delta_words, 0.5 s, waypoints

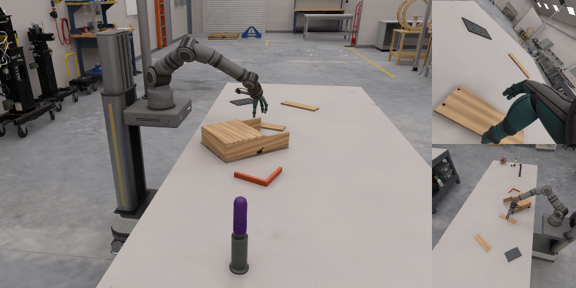R 212 540 1637, 0 100 0, 63 0 78, 76, tips 13 -5 104, 18 83 105, 4 84 105. Base. Camera 607, 0 40 92, 100 1 0

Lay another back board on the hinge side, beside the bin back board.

R right 5 near 2 ccw 11 open 1t500500500i500499500
